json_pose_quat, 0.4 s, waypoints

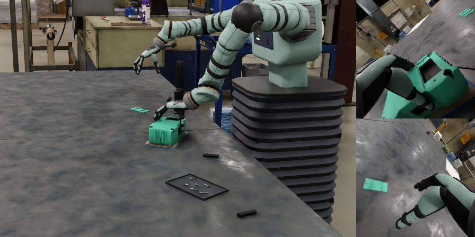R 488 -301 149, 0 0 -100, 100 0 0, 78, tips 13 -7 104, 18 82 106, 3 86 105. L 499 166 52, 18 -23 -96, -84 47 -27, 80, tips 11 7 104, 17 -86 105, 3 -84 107. Base. Camera 910 1851 566, -24 -93 -27, -97 25 3
{"right": {"position": [0.488, -0.301, 0.149], "rotation": [0.002, 0.707, 0.708, 0.000], "gripper": 0.078, "thumb": [0.013, -0.007, 0.104], "index": [0.018, 0.082, 0.106], "middle": [0.003, 0.086, 0.105]}, "left": {"position": [0.499, 0.166, 0.052], "rotation": [0.021, -0.494, 0.857, -0.144], "gripper": 0.080, "thumb": [0.011, 0.007, 0.104], "index": [0.017, -0.086, 0.105], "middle": [0.003, -0.084, 0.107]}, "base": [0.000, 0.000, 0.000]}

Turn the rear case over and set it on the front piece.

{"right": {"position": [0.488, -0.301, 0.150], "index": [0.017, 0.086, 0.105], "middle": [0.003, 0.085, 0.105]}, "left": {"position": [0.499, 0.166, 0.051], "rotation": [0.020, -0.493, 0.858, -0.142], "gripper": 0.081, "thumb": [0.012, 0.012, 0.103], "index": [0.017, -0.091, 0.104], "middle": [0.003, -0.090, 0.105]}}
